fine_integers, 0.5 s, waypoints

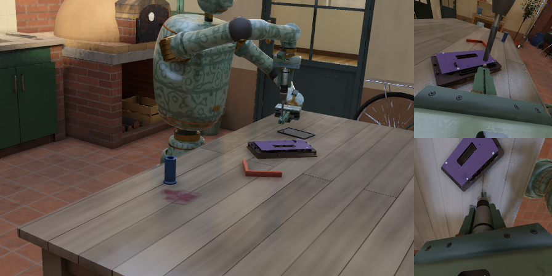R 458 46 260, 0 0 -100, -95 -31 0, 31. L 454 60 94, 15 -97 -21, -99 -15 0, 2. Base. Camera 1324 -1947 692, -50 81 -30, 84 54 5
45843,4564,26043,25414,-18442,35,3116,45446,6009,9417,14898,-12782,11997,164,0,0,0

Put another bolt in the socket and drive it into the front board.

45824,4568,26139,25414,-18443,37,2126,45599,5803,9941,14897,-12778,11994,27,-3,0,1
